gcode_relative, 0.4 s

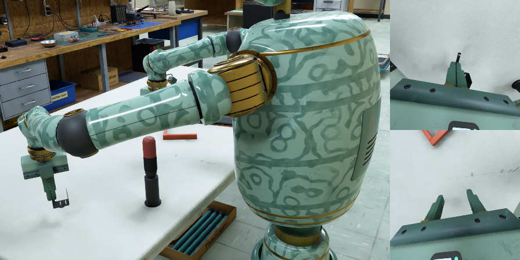R 559 -124 123, 3 4 -100, -98 -19 -3, 55. L 581 331 63, 1 -3 -100, -59 -81 2, 1. Base. Camera -269 937 648, 50 -78 -38, -85 -53 -2

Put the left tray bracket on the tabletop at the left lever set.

T1 G91 G1 X-23.6 Y24.8 Z19.1 A10.6 B-1.3 C-11.1 S44.7
T2 G91 G1 X-10.0 Y-77.3 Z10.9 A-8.1 B4.1 C2.3 S0.0
